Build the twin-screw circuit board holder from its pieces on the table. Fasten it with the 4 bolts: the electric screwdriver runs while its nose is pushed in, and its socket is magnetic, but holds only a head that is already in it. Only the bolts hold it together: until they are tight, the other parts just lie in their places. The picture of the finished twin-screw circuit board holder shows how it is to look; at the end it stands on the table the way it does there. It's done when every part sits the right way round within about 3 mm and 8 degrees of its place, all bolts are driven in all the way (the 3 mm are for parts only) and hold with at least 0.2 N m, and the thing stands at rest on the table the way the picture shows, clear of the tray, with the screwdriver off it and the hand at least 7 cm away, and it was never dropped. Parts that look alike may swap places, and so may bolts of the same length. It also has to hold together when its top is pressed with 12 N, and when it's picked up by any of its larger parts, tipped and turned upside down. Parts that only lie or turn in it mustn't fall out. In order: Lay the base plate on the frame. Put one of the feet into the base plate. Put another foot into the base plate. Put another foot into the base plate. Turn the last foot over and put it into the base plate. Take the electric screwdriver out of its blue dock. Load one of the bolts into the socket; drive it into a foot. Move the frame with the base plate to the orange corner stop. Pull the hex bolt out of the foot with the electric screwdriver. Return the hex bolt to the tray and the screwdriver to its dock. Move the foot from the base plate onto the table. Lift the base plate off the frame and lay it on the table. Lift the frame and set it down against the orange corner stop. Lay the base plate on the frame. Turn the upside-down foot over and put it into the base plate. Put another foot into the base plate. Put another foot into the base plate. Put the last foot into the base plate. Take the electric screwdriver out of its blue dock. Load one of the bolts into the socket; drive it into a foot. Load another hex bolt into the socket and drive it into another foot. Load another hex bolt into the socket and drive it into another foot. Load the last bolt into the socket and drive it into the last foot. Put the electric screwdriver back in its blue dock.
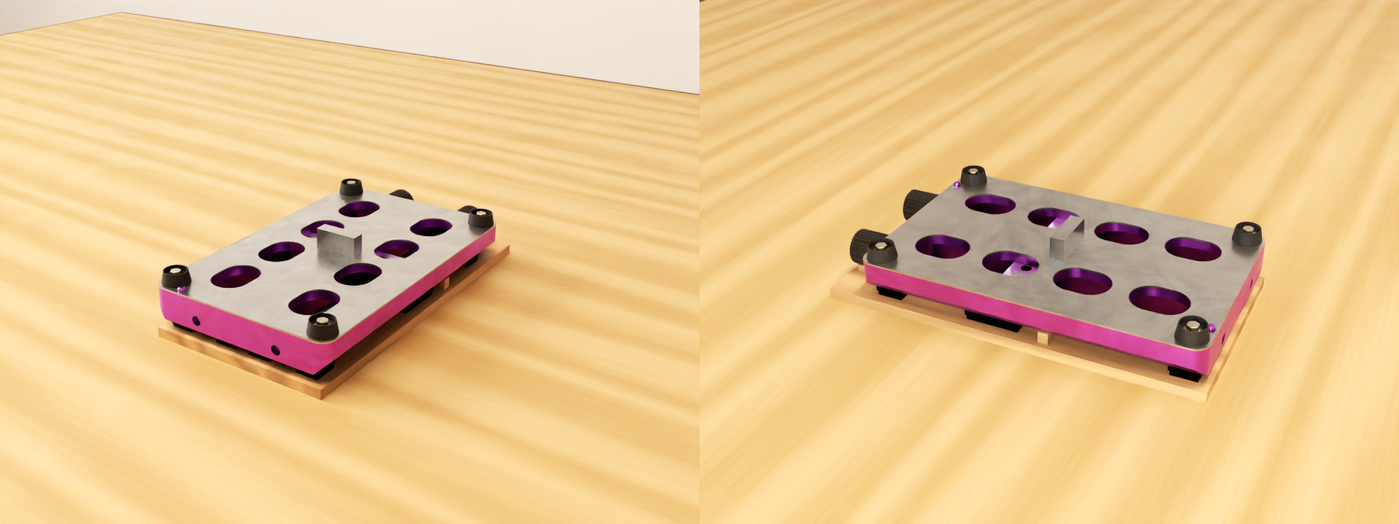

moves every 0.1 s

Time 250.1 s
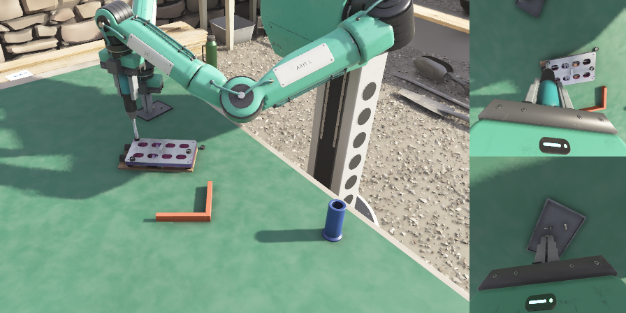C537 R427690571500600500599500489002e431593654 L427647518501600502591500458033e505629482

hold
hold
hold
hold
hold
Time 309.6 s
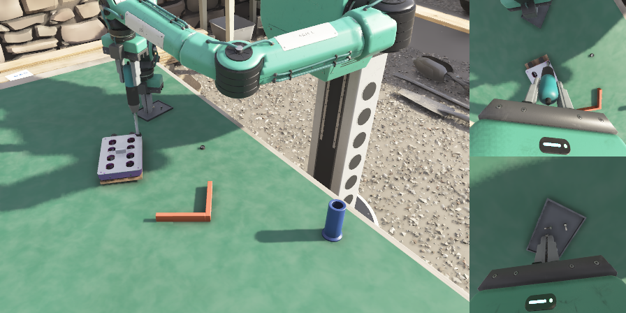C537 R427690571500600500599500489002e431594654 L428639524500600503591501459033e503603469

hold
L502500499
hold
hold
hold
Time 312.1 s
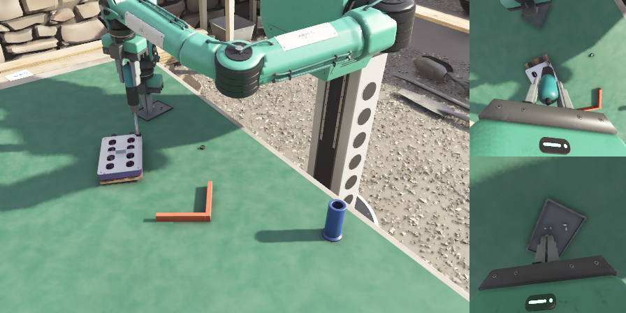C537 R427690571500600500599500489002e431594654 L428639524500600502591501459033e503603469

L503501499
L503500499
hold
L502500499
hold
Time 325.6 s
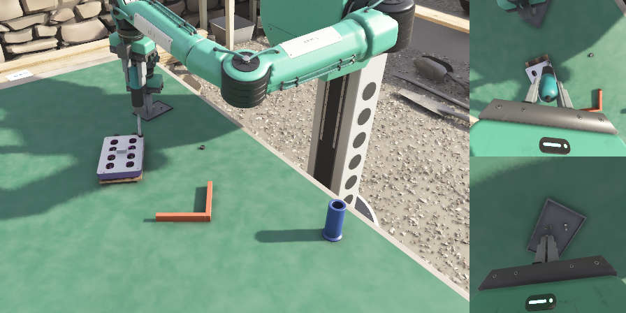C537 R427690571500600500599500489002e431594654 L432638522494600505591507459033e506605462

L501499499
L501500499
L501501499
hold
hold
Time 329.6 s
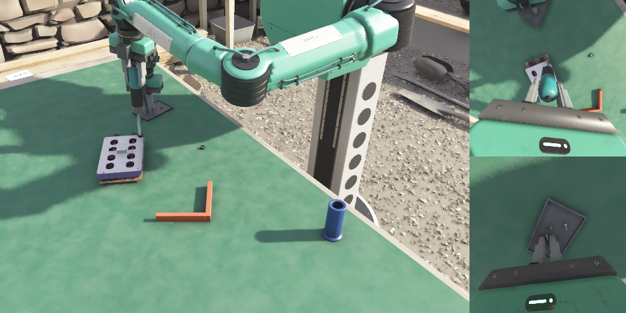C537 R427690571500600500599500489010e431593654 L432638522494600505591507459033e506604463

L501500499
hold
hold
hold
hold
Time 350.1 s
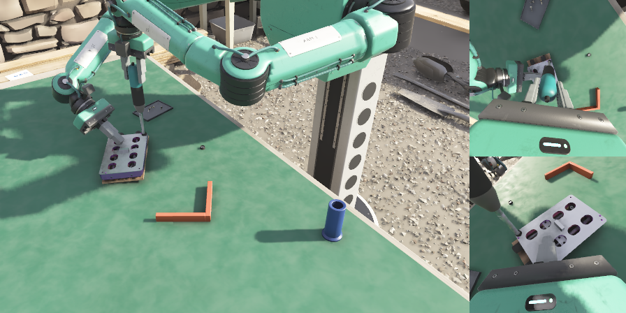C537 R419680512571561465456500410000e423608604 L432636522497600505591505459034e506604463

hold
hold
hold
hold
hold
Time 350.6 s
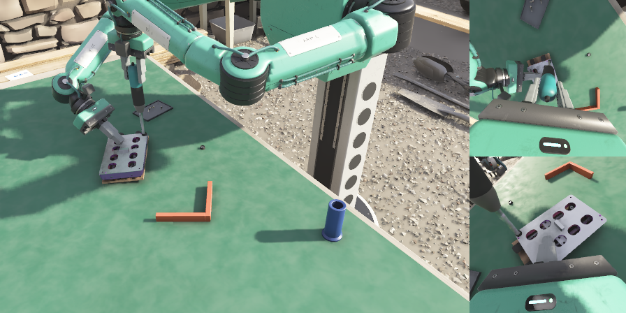C537 R419681512571561465456500410000e423608604 L432636522497600505591505459034e506604464

L500499500
L500497500
Le501497497
hold
hold
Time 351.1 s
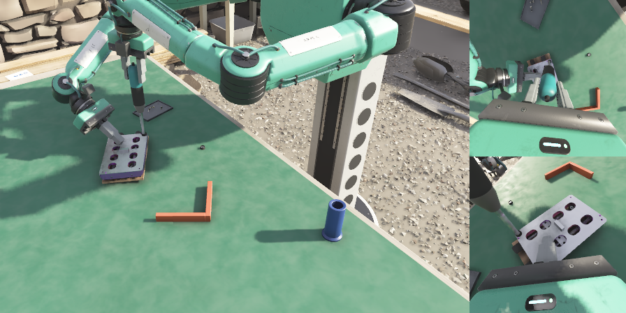C537 R419680512571561465457500410000e423609604 L432636522496600505591505459033e506603463

hold
hold
hold
hold
hold
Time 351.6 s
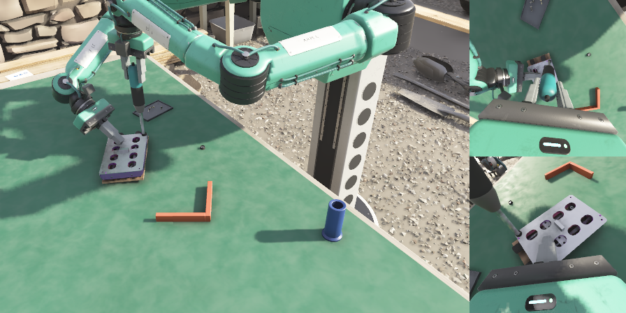C537 R419680512571561465457500410000e423609604 L432636522496600505591505459034e506603463

hold
hold
hold
hold
hold
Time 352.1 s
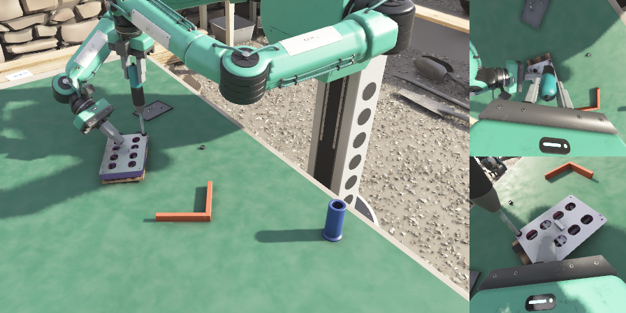C537 R419681512571561465457500410000e423609604 L432636522497600505591505459034e506603463

hold
hold
hold
hold
hold
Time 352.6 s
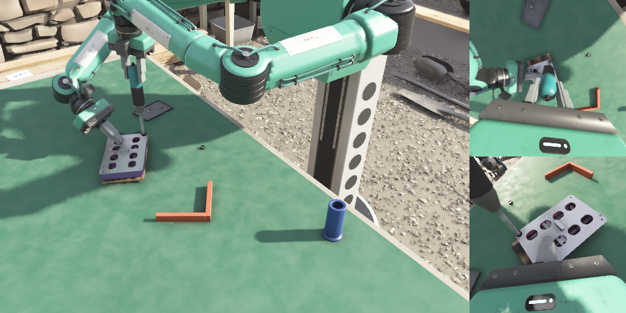C537 R419681512572561465457500410000e423609604 L432636522496600505591505459034e506603463

hold
hold
L500500499
L500499499
hold
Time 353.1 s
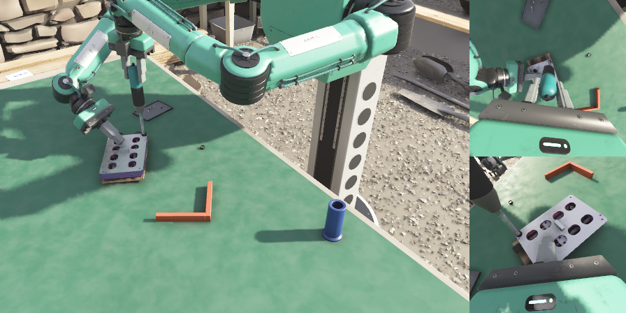C537 R419681512571561465457500410000e423609604 L432636522496600505591506459034e506603463

hold
L500498500
hold
hold
L500499499
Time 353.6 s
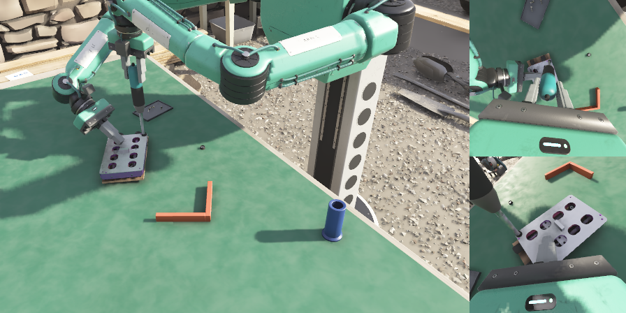C537 R419681512571561465457500410000e423609604 L432636522496600505591505459034e506603463

L500498499
hold
L500499500
L500499499
hold
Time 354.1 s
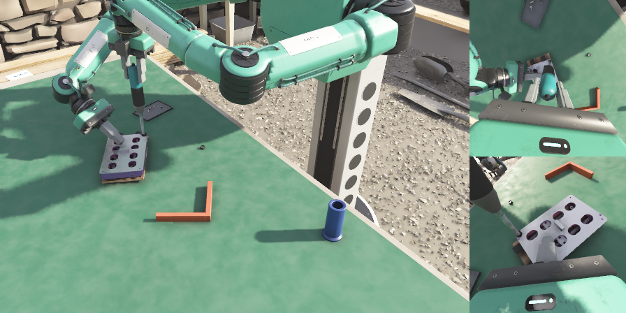C537 R419681512571561465457500410000e423609604 L432636522496600505591505459034e506603463

L500498499
hold
L500500500500500502514
L500500500500500502508
L500499499499500502500
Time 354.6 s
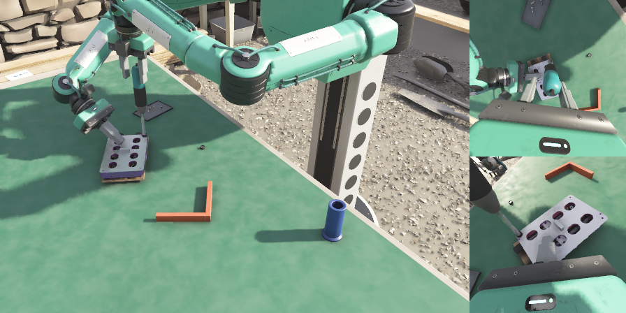C537 R419681512571561465457500410000e423609604 L432636522496600506591506459042e506603463

hold
L501500500
hold
hold
hold
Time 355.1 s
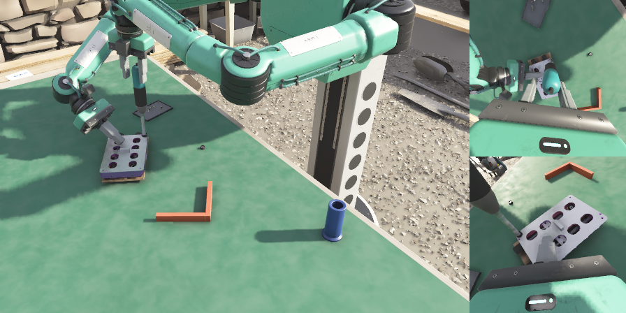C537 R419681512572561465457500410000e423609604 L432635521495600505591507459042e506603463

hold
hold
hold
hold
hold
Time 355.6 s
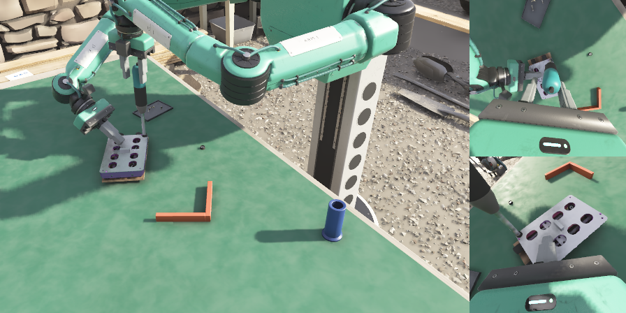C537 R419681512571561465457500410000e423609604 L432636521495600505591507459042e506603463

hold
hold
hold
hold
hold
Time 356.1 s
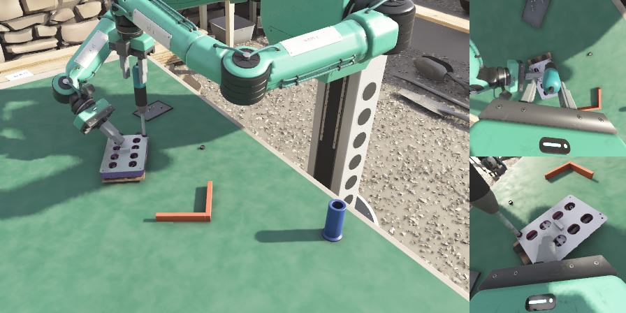C537 R419681512571561465457500410000e423609604 L432636521495600505591507459042e506603463

hold
hold
hold
hold
hold
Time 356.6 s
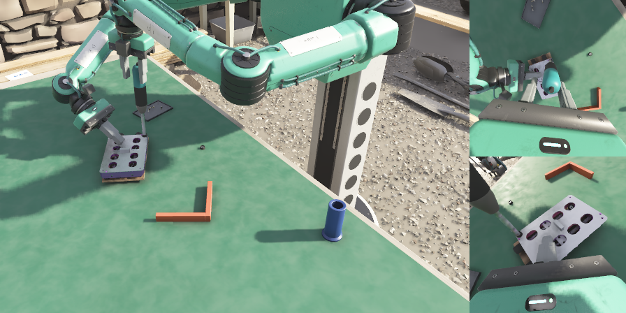C537 R419681512571561465457500410000e423609604 L432636521495600505591507459042e506603463

hold
hold
hold
hold
hold
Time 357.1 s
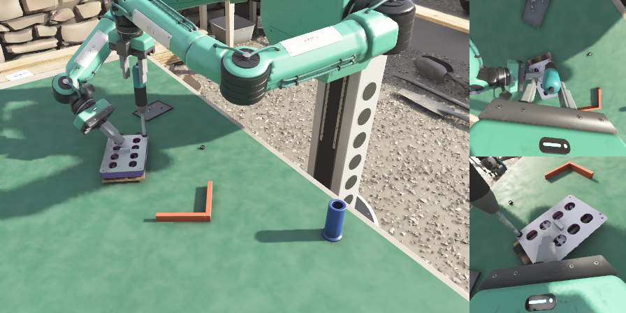C537 R419681512571561465457500410000e423609604 L432636521495600505591507459042e506603463

hold
hold
hold
hold
hold
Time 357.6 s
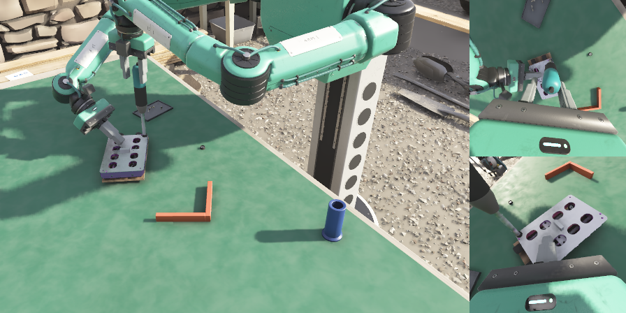C537 R419681512571561465457500410000e423609604 L432636521495600505591507459042e506603463

hold
hold
hold
hold
hold
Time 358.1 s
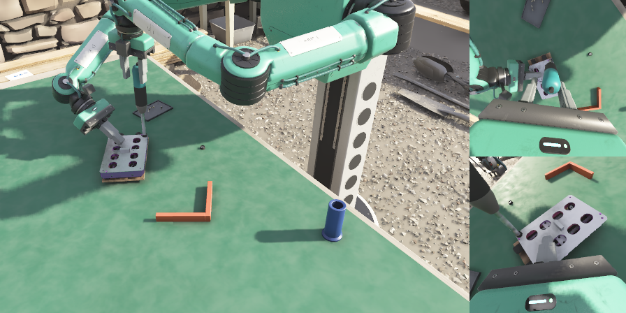C537 R419681512571561465457500410000e423609604 L432636521495600505591507459042e506603463

hold
hold
hold
hold
hold
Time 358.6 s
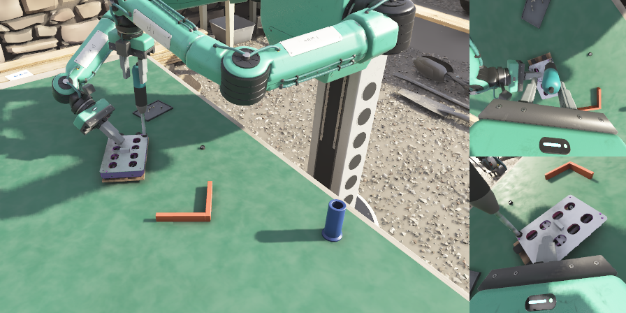C537 R419681512571561465457500410000e423609604 L432636521495600505591507459042e506603463

hold
hold
hold
hold
hold
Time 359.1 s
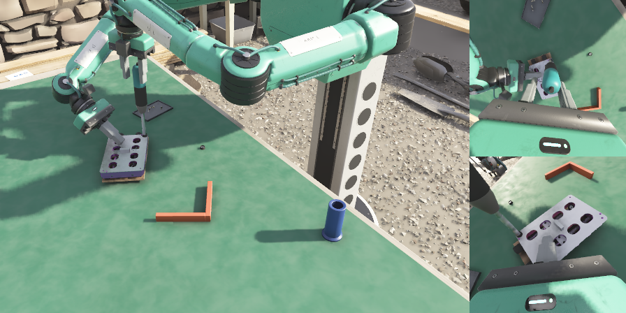C537 R419681512571561465457500410000e423609604 L432636521495600505591507459042e506603463

hold
hold
hold
hold
hold
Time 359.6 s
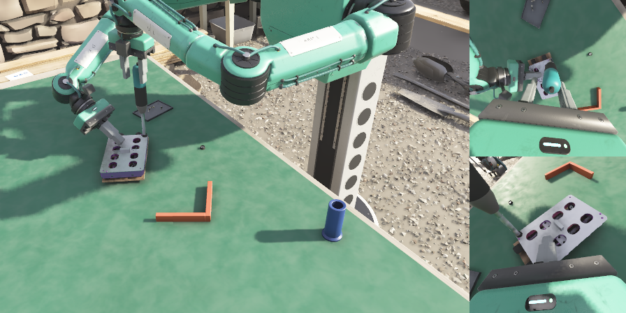C537 R419681512571561465457500410000e423609604 L432636521495600505591507458042e506603463

hold
hold
hold
hold
hold
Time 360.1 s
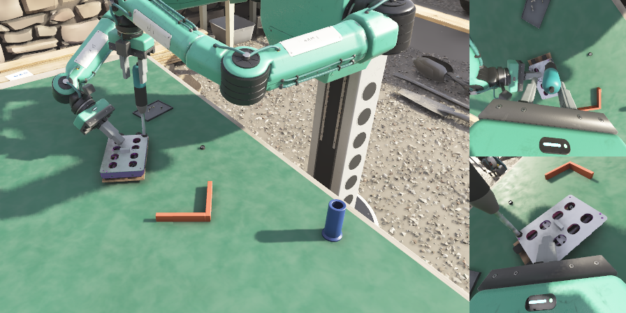C537 R419681512571561465457500410000e423609604 L432636521495600505591507459042e506603463

hold
hold
hold
hold
hold
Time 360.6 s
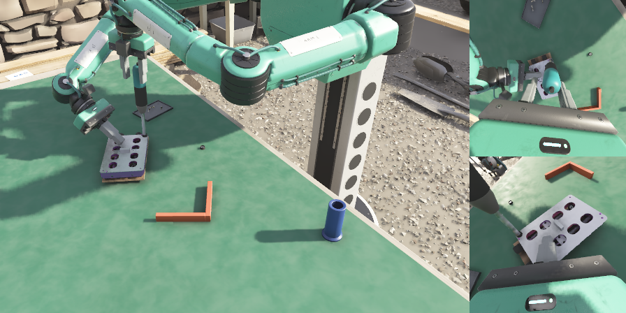C537 R419681512571561465457500410000e423609604 L432636521495600505591507458042e506603463

hold
hold
hold
hold
hold
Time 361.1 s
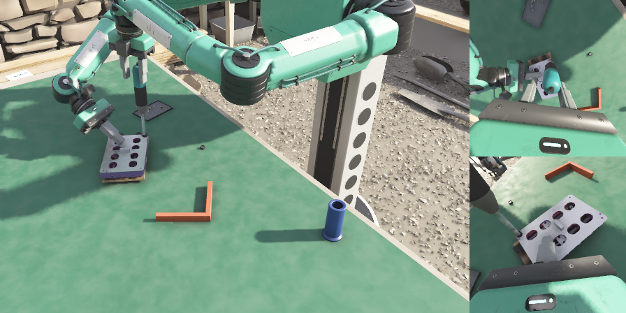C537 R419681512571561465457500410000e423609604 L432636521495600505591507458042e506603463

hold
hold
hold
hold
hold
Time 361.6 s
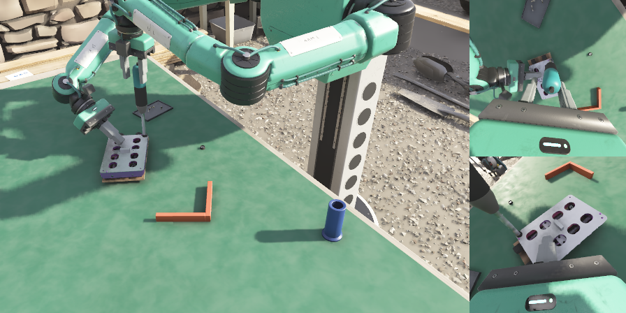C537 R419681512571561465457500410000e423609604 L432636521495600505591507458042e506603463

hold
hold
hold
hold
hold
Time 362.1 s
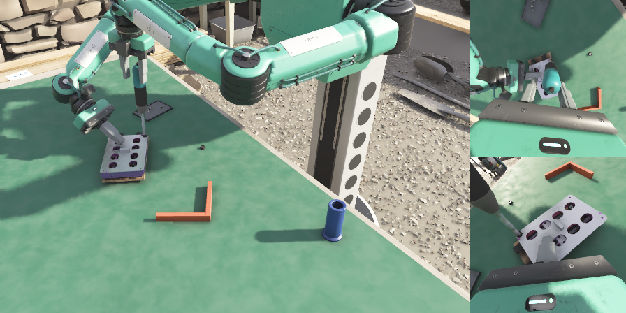C537 R419681512571561465457500410000e423609604 L432636521495600505591507458042e506603463

hold
hold
hold
hold
hold
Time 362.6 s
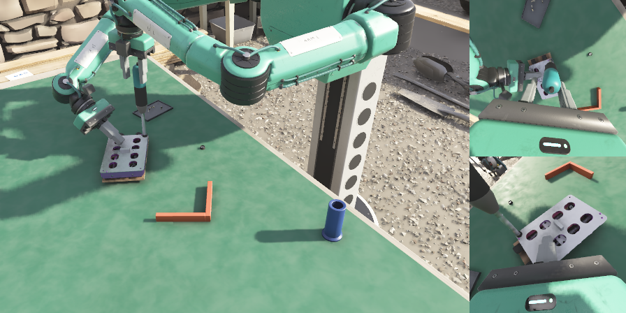C537 R419681512571561465457500410000e423609604 L432636521495600505591507458042e506603463

hold
hold
hold
hold
hold
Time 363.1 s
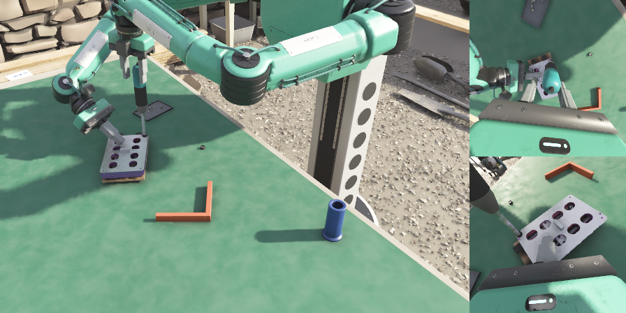C537 R419681512571561465457500410000e423609604 L432636521495600505591507458042e506603463

hold
hold
hold
hold
hold
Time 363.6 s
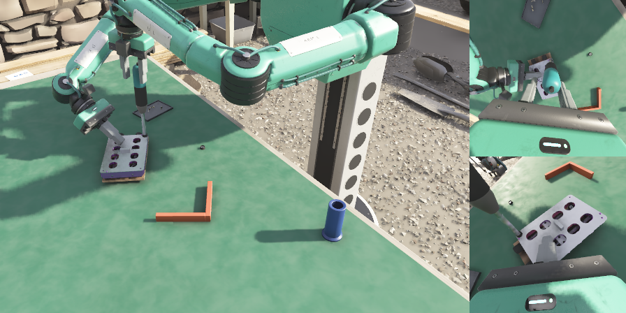C537 R419681512572561465457500410000e423609604 L432636521495600505591507459042e506603463

hold
hold
hold
hold
hold
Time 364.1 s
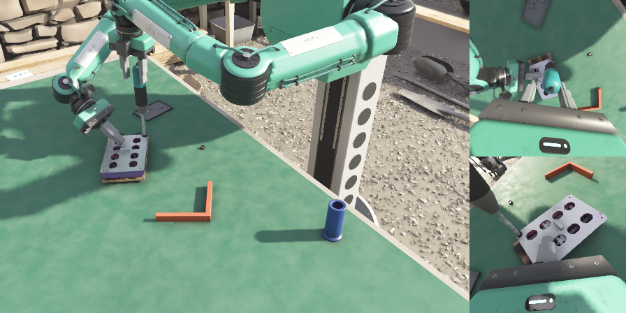C537 R419681512571561465457500410000e423609604 L432636521495600505591507458042e506603463

hold
R502505500
R502507500
R502509500
R502511500
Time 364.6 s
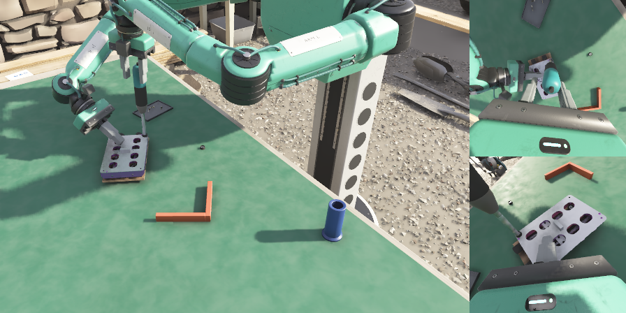C537 R419681511572560465456499410000e423609604 L432636521495600505591507459042e506603463

R502512501
hold
hold
hold
hold
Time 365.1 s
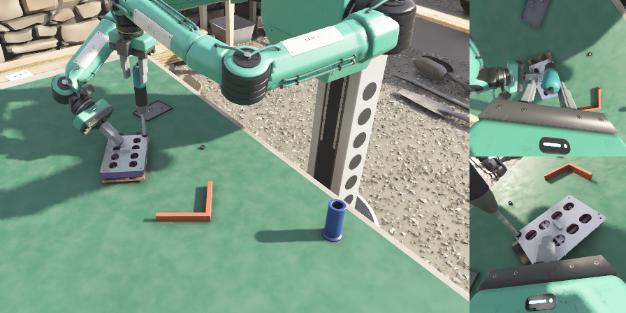C537 R419681511572560465457499410000e423610603 L433636522495600505591507458042e506603463

hold
hold
hold
hold
hold
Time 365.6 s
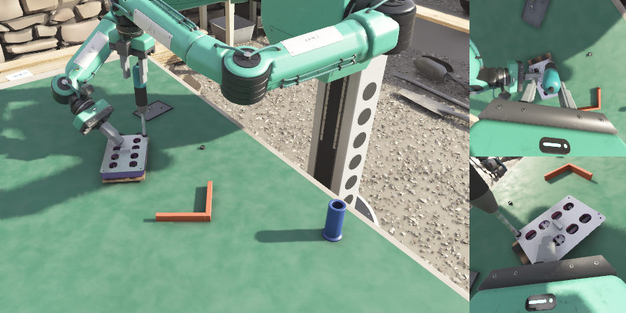C537 R419681511572560465456499410000e423610603 L433636521495600505591507458042e506603463

hold
hold
hold
hold
hold
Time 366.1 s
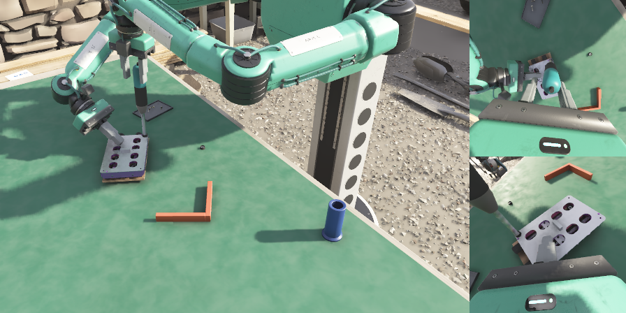C537 R419681511572560465456499410000e423610603 L432636521495600505591507458042e506603463

hold
hold
hold
hold
hold
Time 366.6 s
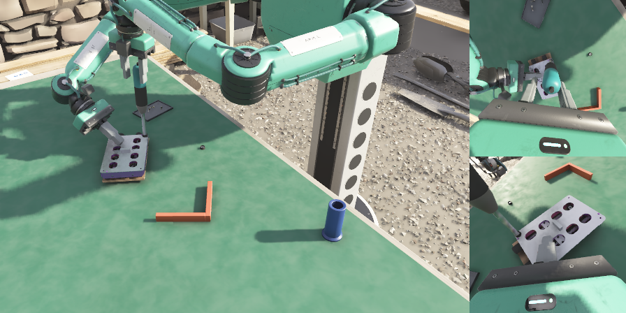C537 R419681511572560465457499410000e423610603 L432636521495600505591507458042e506603463

hold
hold
hold
hold
hold
